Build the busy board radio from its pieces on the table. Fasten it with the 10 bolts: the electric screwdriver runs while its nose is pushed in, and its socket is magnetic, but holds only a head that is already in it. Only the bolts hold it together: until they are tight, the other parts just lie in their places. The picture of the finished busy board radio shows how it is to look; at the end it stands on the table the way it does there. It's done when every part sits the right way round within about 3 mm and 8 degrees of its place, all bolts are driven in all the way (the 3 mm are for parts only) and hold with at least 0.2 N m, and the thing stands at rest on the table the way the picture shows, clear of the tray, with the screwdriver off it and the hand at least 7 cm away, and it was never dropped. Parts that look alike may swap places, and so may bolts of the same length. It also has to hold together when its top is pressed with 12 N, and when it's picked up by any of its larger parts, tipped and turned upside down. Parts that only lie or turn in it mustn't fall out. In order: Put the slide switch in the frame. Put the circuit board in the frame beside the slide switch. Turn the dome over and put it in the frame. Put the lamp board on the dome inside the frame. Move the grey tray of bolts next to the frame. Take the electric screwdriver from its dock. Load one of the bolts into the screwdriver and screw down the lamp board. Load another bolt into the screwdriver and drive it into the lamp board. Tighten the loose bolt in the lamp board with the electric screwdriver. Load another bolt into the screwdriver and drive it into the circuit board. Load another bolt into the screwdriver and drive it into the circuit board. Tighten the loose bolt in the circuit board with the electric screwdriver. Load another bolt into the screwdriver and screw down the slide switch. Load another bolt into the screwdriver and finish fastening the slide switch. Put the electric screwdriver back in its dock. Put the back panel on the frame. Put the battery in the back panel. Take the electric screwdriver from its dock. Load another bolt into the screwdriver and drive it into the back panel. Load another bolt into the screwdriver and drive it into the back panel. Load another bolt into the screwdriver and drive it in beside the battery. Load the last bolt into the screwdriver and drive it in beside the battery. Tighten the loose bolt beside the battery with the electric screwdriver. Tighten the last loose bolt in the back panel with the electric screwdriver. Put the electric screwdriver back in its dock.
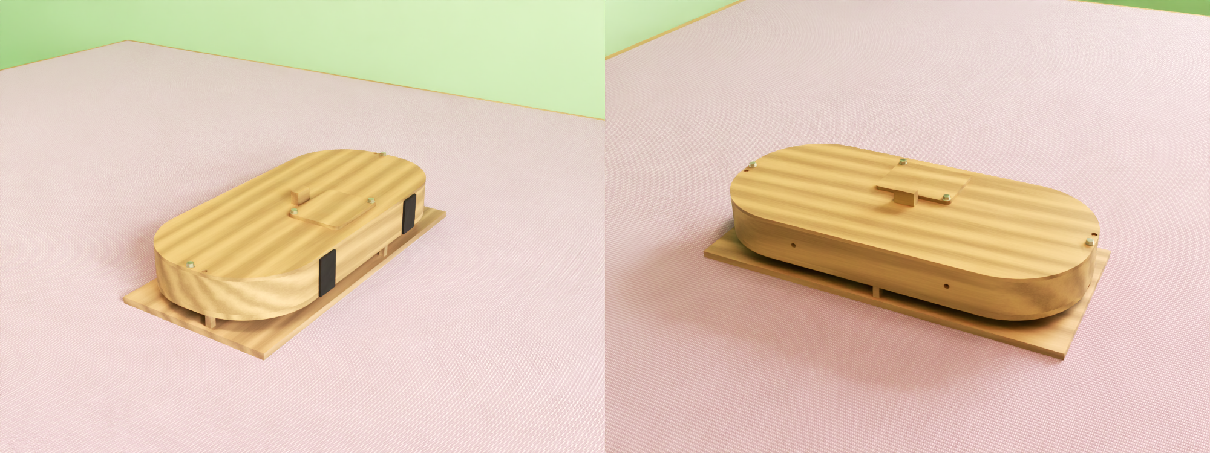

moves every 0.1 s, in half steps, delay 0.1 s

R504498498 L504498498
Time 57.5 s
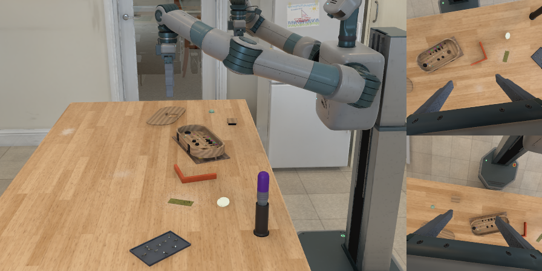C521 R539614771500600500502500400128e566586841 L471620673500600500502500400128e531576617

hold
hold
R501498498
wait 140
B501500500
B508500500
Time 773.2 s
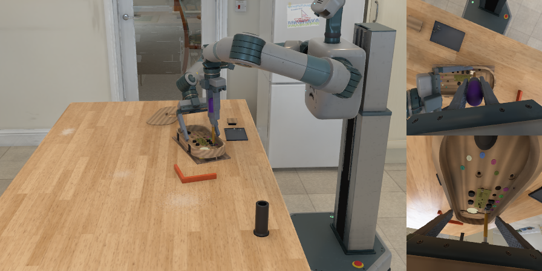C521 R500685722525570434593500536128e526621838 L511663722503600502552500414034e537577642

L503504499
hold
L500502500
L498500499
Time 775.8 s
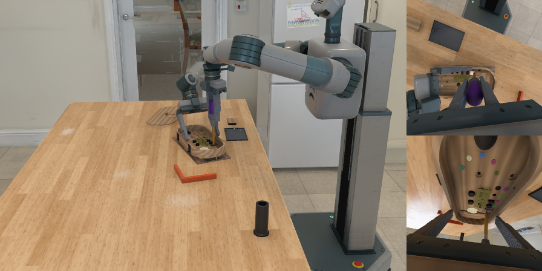C521 R500685722525570434593500536128e526621838 L512665722503600502552500414034e537578642

L503506499
L503504499
R503498499 L503496499
hold
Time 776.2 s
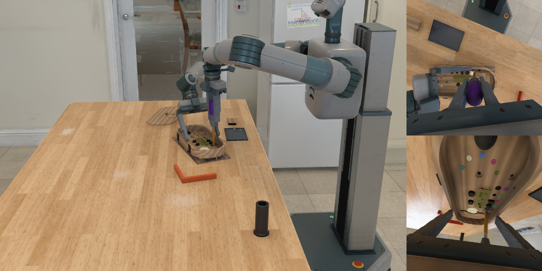C521 R500685722525570434593500536128e526621838 L512666722503600502552500415034e537578642

hold
hold
hold
hold
hold
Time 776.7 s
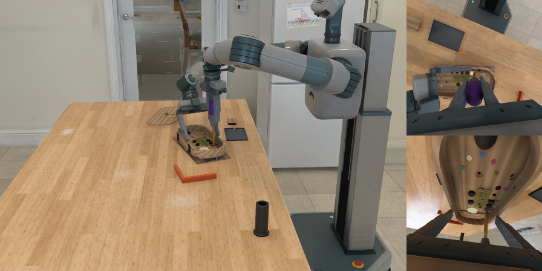C521 R500685722525570434593500536128e526620838 L512666722503600503552500414034e537578642

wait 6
R502498501
hold
L499498502
L495498501
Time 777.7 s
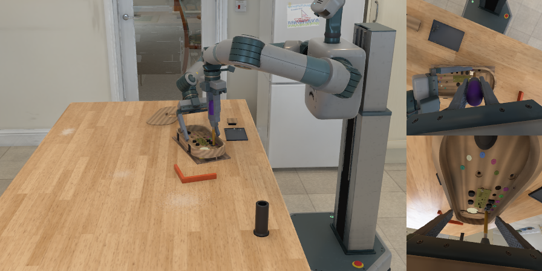C521 R500685722525570434593500536128e526620838 L512666722503600503552500414034e537578642

L496500500
L499498497
L505498496
L506498497
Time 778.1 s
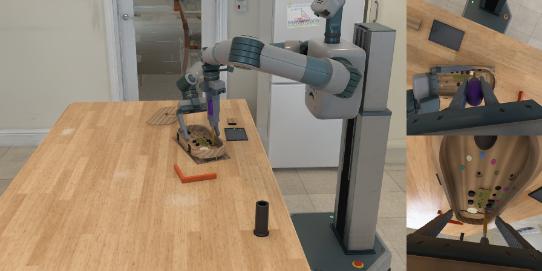C521 R500685722525570434593500536128e526620838 L511666722504600503552500414034e536579642

L507498499
L507498504
L506498506
L503498506
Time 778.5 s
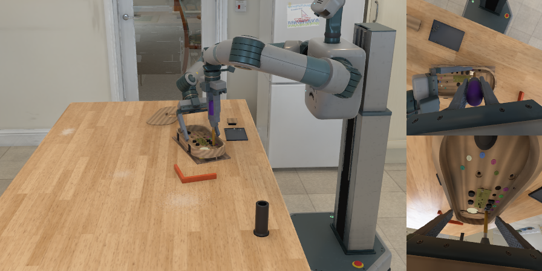C521 R500685722525570434593500536128e526620838 L512666722503600503552501415034e537579641

L500498504
L498498503
L497498501
L498498499
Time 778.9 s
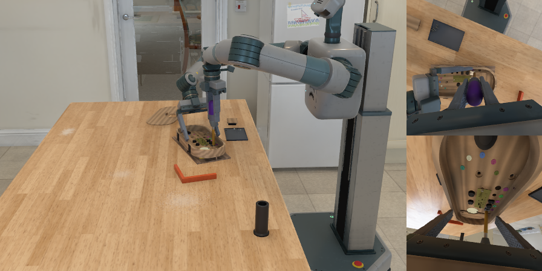C521 R500685722525570434593500536128e526620838 L511666722504600502552500415034e536578643

L500498496
hold
L505498496
hold
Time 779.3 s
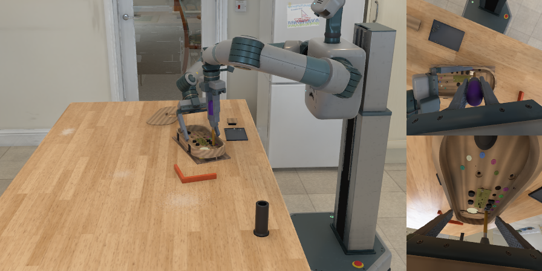C521 R500685722525570434593500536128e526620838 L511666722504600503552500414034e536579642

L507498499
L506500501
L505500503
L502500504
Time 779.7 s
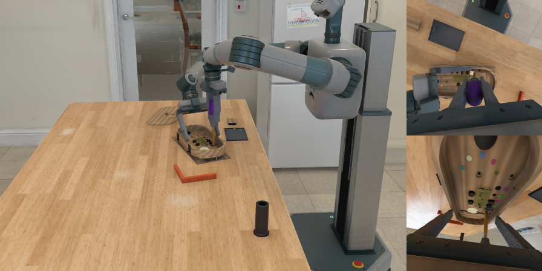C521 R500685722525570434593500536128e526620838 L512666722503600503552501415034e537579641

hold
L499500502
L499498502
L498498499
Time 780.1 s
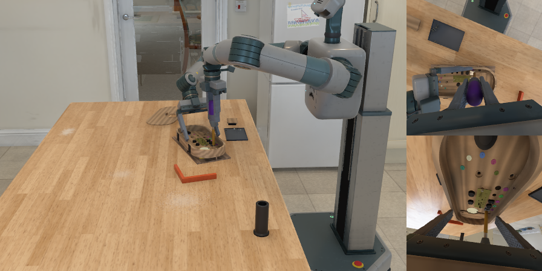C521 R500685722525570434593500536128e526620838 L511666722503600502552500414034e536579642

hold
L501498498
hold
L504500498
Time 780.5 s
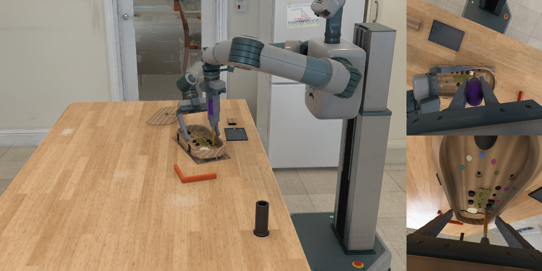C521 R500685722525570434593500536128e526621838 L511666722504600502552500414034e536579642

L503502499
L502504501
L502506501
L502508501
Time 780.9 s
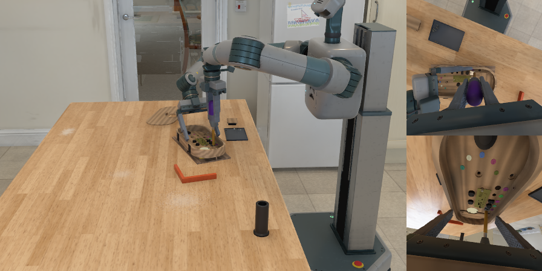C521 R500684722525570434593500536128e526620838 L511666722504600503552500414034e536579642

hold
L503506502
hold
hold
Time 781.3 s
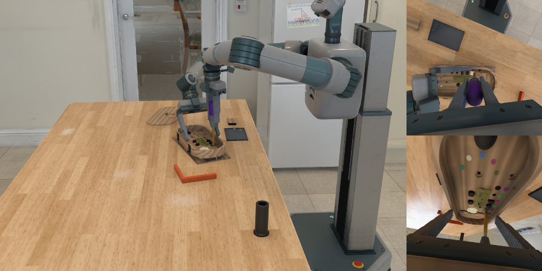C521 R500685722525570434593500536128e526621838 L511666722503600502552500415034e536579642

L502506501500500500500
hold
hold
hold
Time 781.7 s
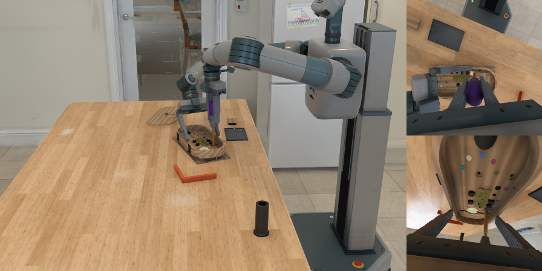C521 R500685722525570434593500536128e526621838 L511667722504600502552500415034e536579642

hold
hold
hold
L503506499
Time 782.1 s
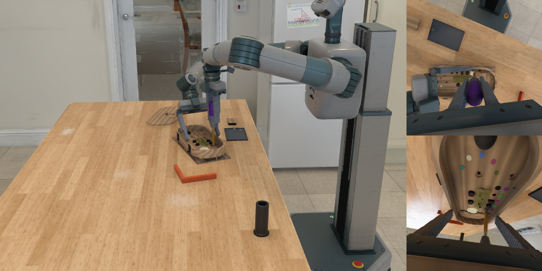C521 R500685722525570434593500536128e526621838 L511667722504600502552500415034e536579642

hold
L503508499
hold
hold
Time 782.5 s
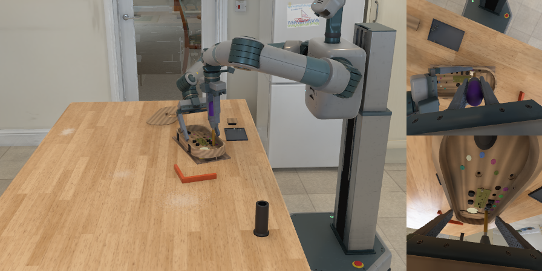C521 R500685722525570434593500536128e526621838 L511667722503600502552500415034e536580642

L502506501
hold
hold
L502506501
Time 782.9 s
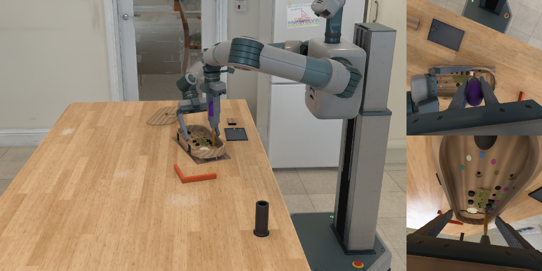C521 R500685722525570434593500536128e526621838 L511667722503600502552500415034e536580642

hold
L500506500
hold
L502506501
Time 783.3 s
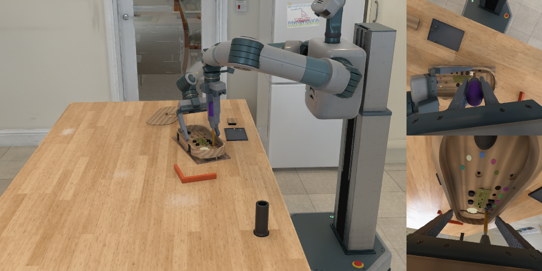C521 R500685722525570434593500536128e526621838 L511667722504600502552500415034e536580642

hold
L503506499
hold
L503506499
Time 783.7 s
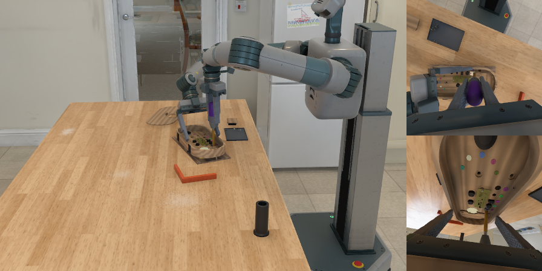C521 R500685722525570434593500536128e526621838 L511667722504600502552500415034e536580643

hold
L503508499
hold
hold
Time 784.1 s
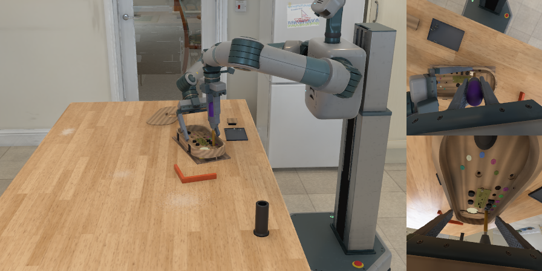C521 R500685722525570434593500536128e526621838 L511668722503600502552500415034e536580642

L502502501
L502498501
L502494501
hold
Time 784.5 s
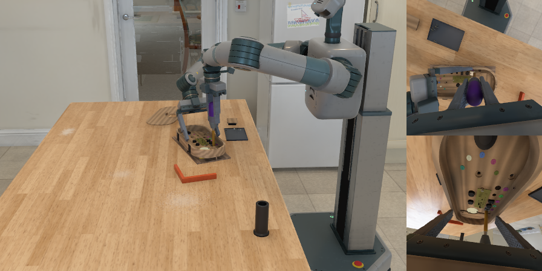C521 R500685722525570434593500536128e526621838 L511667722503600502552500415034e536580642

L502500501
L502506501
L502510501
L502512501
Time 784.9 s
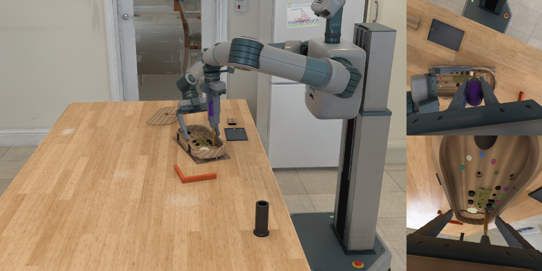C521 R500685722525570434593500536128e526621838 L511667722504600502552500415034e536580642

hold
hold
hold
hold
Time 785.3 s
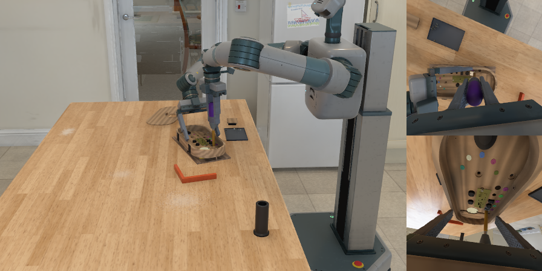C521 R500684722525570434593500536128e526621838 L511668722504600502553500415034e536580642

hold
L502500501
L502496501
L502494501
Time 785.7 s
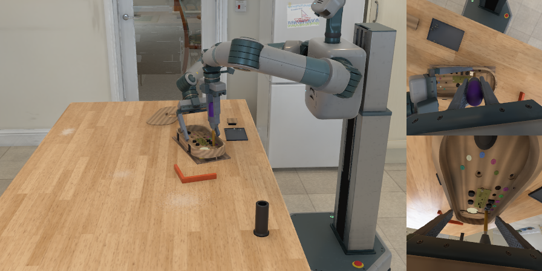C521 R500685722525570434593500536128e526621838 L511668722504600502552500415034e536580642

hold
hold
hold
hold
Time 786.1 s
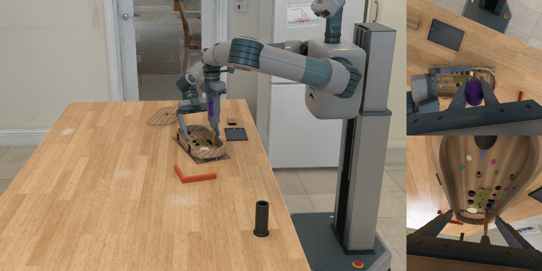C521 R500685722525570434593500536128e526621838 L511667722504600502552500415034e536580642

hold
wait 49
L502498501
L502496501
L502488501e502494501
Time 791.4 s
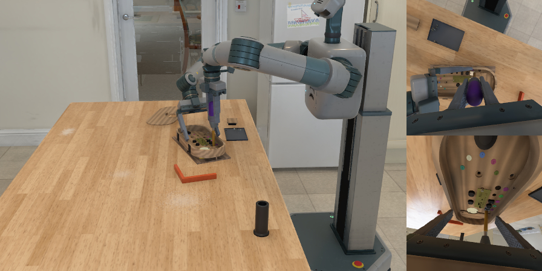C521 R500685722525570434593500536128e526621838 L511667722504600502552500415034e536580642

L502480501
R502494501 L502466501
R502488504 L502452501
R501474507 L503442499
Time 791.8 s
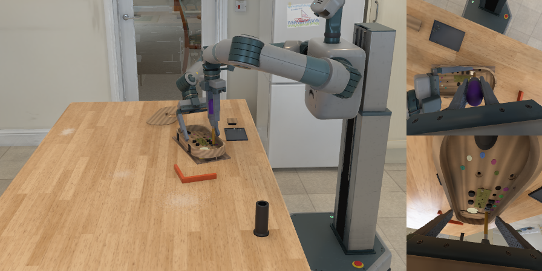C521 R500684722525570434593500536128e526620838 L511664722503600502552500415034e536578642

R498462512 L503428499
R494448522500500500480 L503420499e515462502
R494438535501498503500 L503420499
R499436550502488508472 L502430501
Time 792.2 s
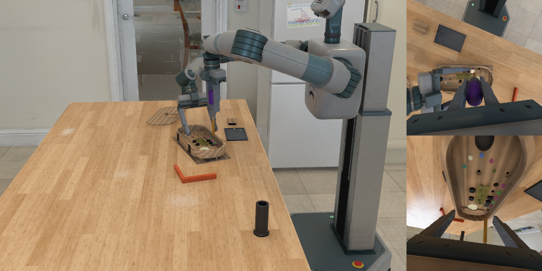C521 R499678724525570434593500536108e527617840 L511653722503600502552500415034e539573642

R510442563503476518500 L502448501
R530464572508456530488 L502466501
R551488580513436542500 L503482499
R569510585517418551487
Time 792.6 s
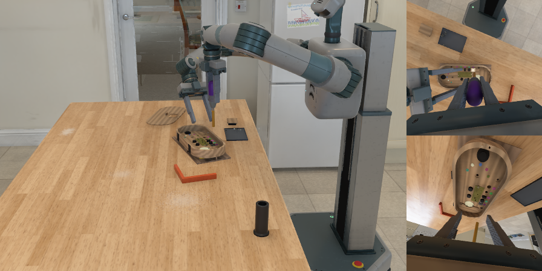C521 R501670735527575440586509550073e529611846 L511645722504600502552500415034e541569642

R583520589518404557500
R591526591519392555487
R595530596521386549500
R594532597523382541488
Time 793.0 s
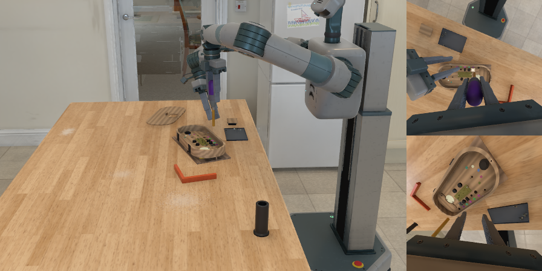C521 R515673749527589463542524587047e532606850 L511645722504600502552500415034e541568642

R593534599523380532500e502478497
R590532600526376524487 Le500500504
R589532599526376515500
R586530595527380506488
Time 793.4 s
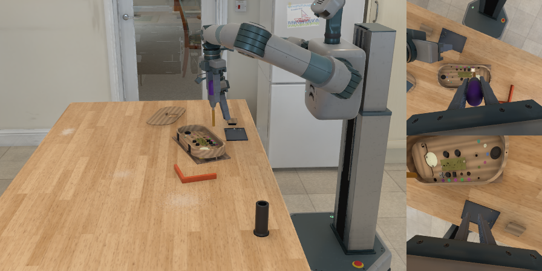C521 R530679765524597493474513596022e533602851 L511645722504600502552500415034e541569642

R583534589526386499500
R572538576524404495500
R557544558519424495500
R540546539515450495500
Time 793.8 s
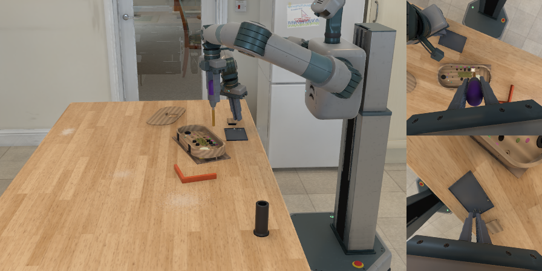C521 R542685779519596521423502563010e531602848 L511645722503600502552500415034e541568642

R524548523509472496500
R513544510504488498503
R507534504
R504522500500498500496
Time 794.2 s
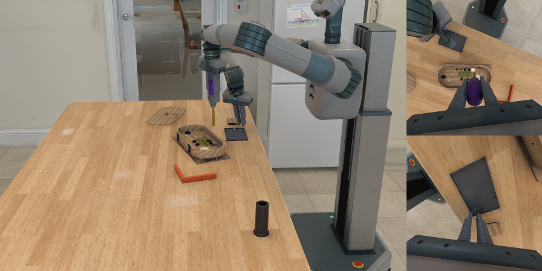C521 R546693783517595528413500549013e529607845 L511645722504600502552500415034e541568642

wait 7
R502498501
hold
hold
hold
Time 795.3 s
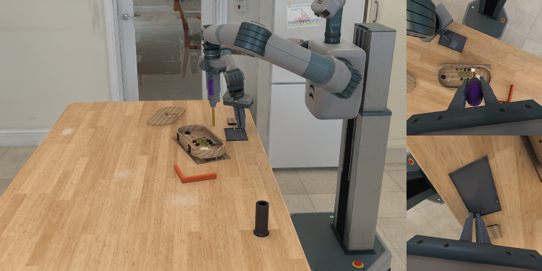C521 R546695783516595528413501549008e529609845 L511645722504600502552500415034e541568642

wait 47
R501496498497496501505
R500496496492488502500e505494512
R499496493485476503500
R498498487475464504500
R497500482468452507500
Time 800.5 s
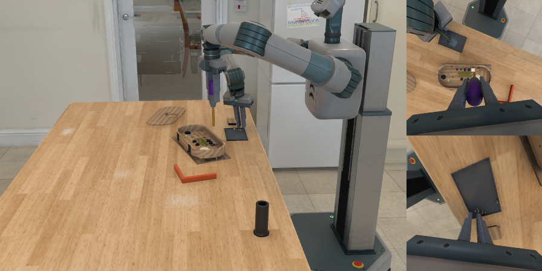C521 R546695782514596526410502544013e530608846 L511645722504600502552500415034e541568642

R496500479465446510500
R496502479465444510503
R497502482470452508500
R499500486477464508495
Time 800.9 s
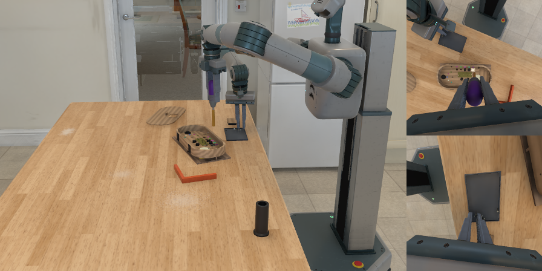C521 R545695779505599510401503516016e534610855 L511645722504600502552500415034e541568642

R501500489485478505500
hold
hold
R501498498500498500500
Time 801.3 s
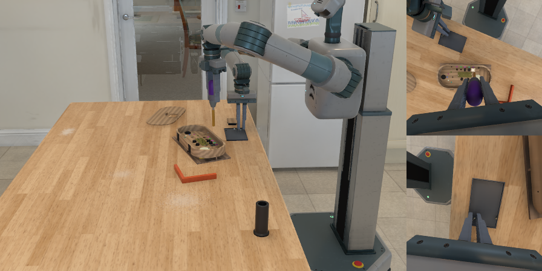C521 R545695777500600500400500499011e537612860 L511645722504600502552500415034e541568642

hold
hold
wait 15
R502502501e500496500
R502508501
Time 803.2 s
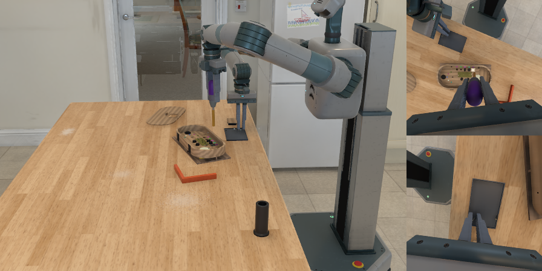C521 R545695777501600500400501499011e537612860 L511645722504600502552500415034e541568642

R501510503499500502500
R502510501
R502508501
R502506501
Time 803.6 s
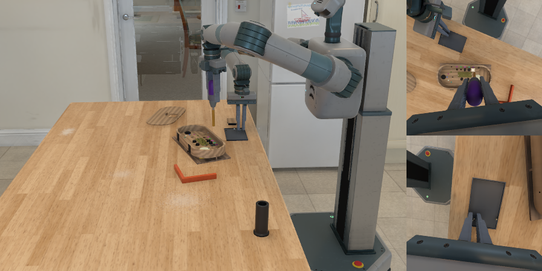C521 R545697778500600500400500499011e537612860 L511645722504600502552500415034e541568642

R503498499
hold
hold
hold
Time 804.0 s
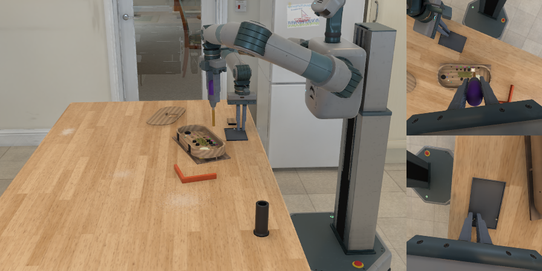C521 R545697778500600500400500499011e537612860 L511645722503600502552500415034e541568642

hold
hold
hold
hold
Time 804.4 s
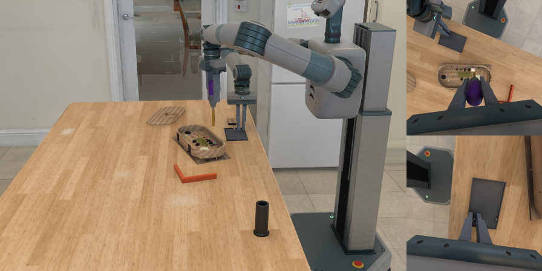C521 R545697778500600500400500499011e537612860 L511645722504600502552500415034e541568642

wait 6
R502500501
hold
R502502501
R500504500
